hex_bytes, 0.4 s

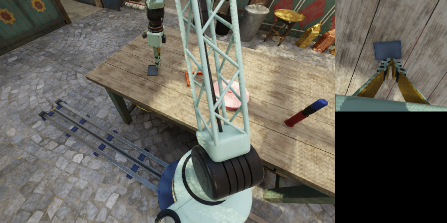R -70 613 838, 0 100 0, 21 0 98, 6. Base. Camera 663, 0 83 56, 100 0 0

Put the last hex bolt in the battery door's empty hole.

44869B6AC7FE805320F76800800800
